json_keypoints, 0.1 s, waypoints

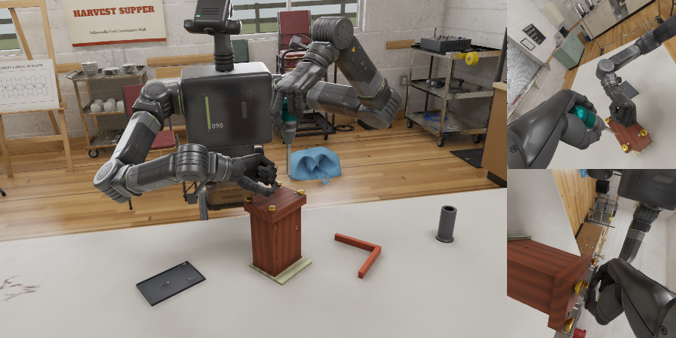R 476 80 216, 40 80 -46, -90 44 -1, 0, tips 17 40 106, 19 55 107, 6 43 69, -10 42 62, -21 40 57. L 471 113 384, 3 -7 -100, -48 87 -7, 27, tips 15 -28 124, 23 -70 125, 6 -71 125, -10 -43 56, -22 -42 51. Base. Camera 1331 -72 654, -91 10 -40, 13 99 -5
{"right": {"points": [428.5, -15.2, 271.2, 485.0, 76.0, 216.5, 467.0, 84.8, 216.3], "thumb": [17.5, 39.9, 105.6], "index": [19.0, 55.0, 107.5], "middle": [6.3, 43.3, 68.7], "ring": [-10.2, 41.7, 62.3], "little": [-21.5, 39.5, 56.6]}, "left": {"points": [467.0, 121.0, 503.6, 459.3, 133.6, 382.1, 482.2, 92.3, 385.6], "thumb": [15.5, -27.9, 124.1], "index": [22.8, -69.7, 125.3], "middle": [6.1, -70.7, 125.1], "ring": [-10.2, -42.8, 56.4], "little": [-22.1, -41.6, 51.3]}, "base": [0.0, 0.0, 0.000]}

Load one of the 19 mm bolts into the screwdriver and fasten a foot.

{"right": {"points": [430.4, -7.2, 264.7, 483.9, 82.3, 204.4, 465.8, 90.8, 204.3], "thumb": [17.5, 37.9, 105.9], "index": [19.1, 56.1, 107.9], "middle": [6.3, 41.8, 71.8], "ring": [-10.2, 39.8, 66.0], "little": [-21.5, 39.6, 58.9]}, "left": {"points": [461.4, 147.4, 488.6, 456.3, 152.8, 367.8, 472.1, 125.3, 370.0], "thumb": [16.8, -44.0, 119.0], "index": [21.8, -63.5, 124.0], "middle": [6.7, -61.9, 122.3], "ring": [-10.2, -43.1, 56.9], "little": [-21.5, -42.3, 51.7]}, "base": [0.0, -0.1, 0.000]}
